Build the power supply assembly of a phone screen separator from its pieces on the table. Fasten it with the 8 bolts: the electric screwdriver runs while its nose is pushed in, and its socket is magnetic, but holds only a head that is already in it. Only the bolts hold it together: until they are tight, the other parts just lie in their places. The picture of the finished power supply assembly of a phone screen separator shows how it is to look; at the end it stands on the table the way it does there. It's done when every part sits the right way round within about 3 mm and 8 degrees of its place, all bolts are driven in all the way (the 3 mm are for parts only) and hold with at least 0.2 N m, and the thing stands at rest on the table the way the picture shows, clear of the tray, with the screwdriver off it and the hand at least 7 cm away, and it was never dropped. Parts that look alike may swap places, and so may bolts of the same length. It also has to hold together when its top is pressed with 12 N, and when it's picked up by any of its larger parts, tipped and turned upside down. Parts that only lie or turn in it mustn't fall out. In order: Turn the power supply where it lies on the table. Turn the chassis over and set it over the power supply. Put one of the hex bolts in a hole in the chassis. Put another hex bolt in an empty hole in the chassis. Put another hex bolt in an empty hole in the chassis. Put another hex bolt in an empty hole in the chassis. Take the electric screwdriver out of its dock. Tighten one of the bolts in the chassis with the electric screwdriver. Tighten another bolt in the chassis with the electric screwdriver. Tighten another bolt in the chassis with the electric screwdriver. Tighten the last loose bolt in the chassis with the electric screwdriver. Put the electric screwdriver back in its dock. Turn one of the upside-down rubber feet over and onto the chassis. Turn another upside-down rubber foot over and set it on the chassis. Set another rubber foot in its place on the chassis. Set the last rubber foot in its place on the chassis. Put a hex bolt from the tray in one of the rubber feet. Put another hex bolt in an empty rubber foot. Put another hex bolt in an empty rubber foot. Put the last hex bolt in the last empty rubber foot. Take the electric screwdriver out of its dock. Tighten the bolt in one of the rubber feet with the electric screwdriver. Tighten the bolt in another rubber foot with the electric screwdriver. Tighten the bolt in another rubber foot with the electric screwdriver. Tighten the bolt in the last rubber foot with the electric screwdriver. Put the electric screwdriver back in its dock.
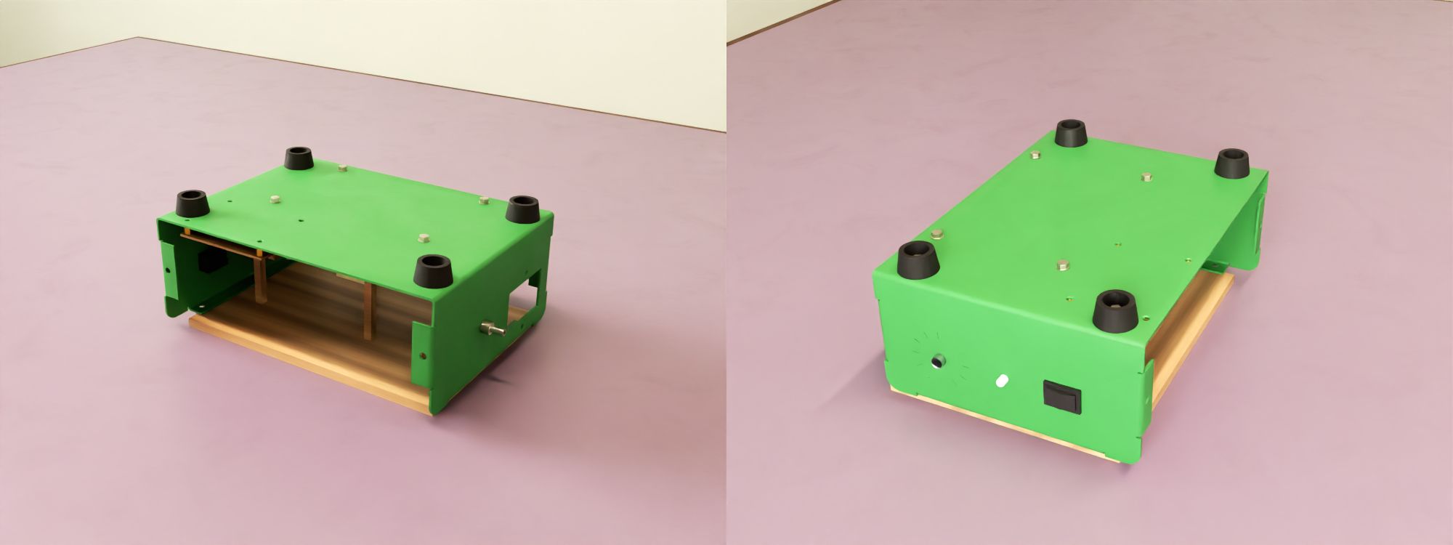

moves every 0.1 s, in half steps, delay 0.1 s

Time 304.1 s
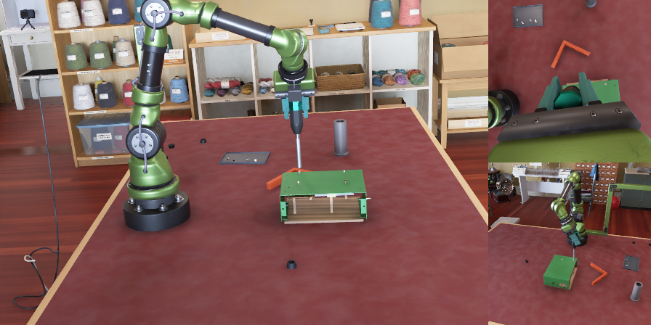C520 R524613643504587549600499494036e449541628

hold
R500500498
hold
hold
R500498500
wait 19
R500502500
R500504500
R500506498
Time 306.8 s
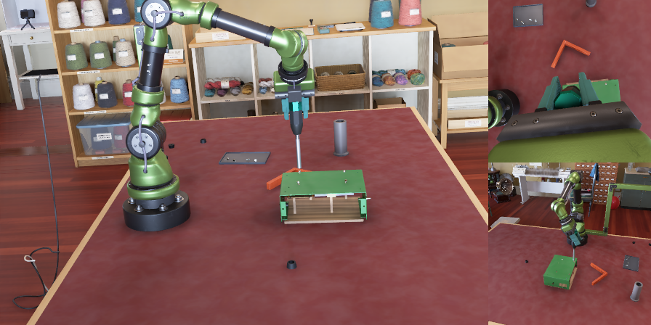C520 R524614643504587549600499494036e449541628

R498508498
R498508500
R500506500
hold
R500502500
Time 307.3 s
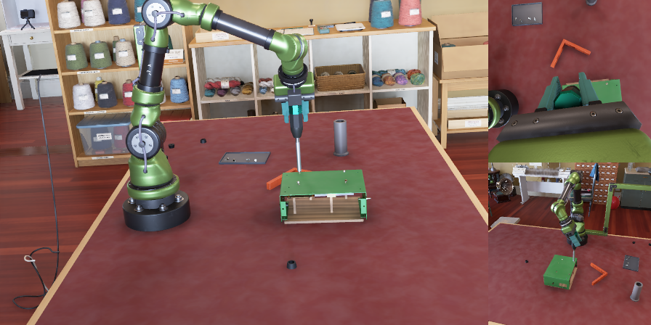C520 R524616643504587549600499494036e450541628

R502500502
R502500502
R500500502
R499500504
hold
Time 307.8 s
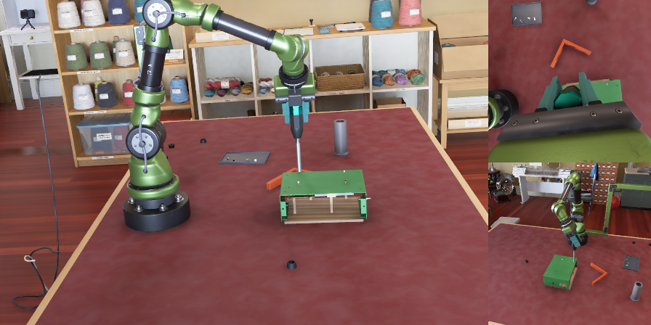C520 R524616643503587549600500494036e450541628

R499500504
R501500504
hold
hold
hold
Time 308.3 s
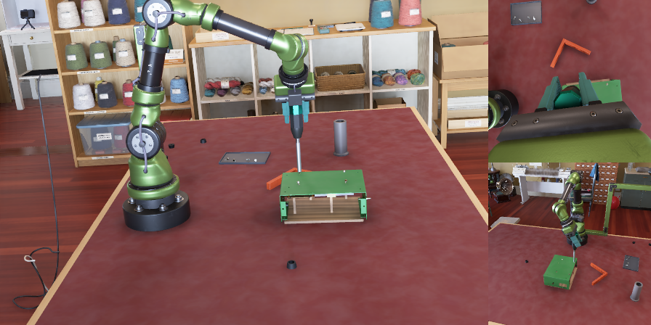C520 R524616643503588548600500494036e450541629

hold
hold
hold
hold
hold
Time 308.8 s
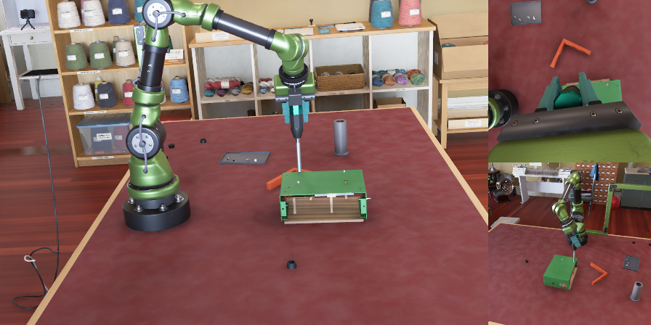C520 R524616643503588548600500494036e450541629

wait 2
R500500502
hold
R500500500
hold
R498502498
hold
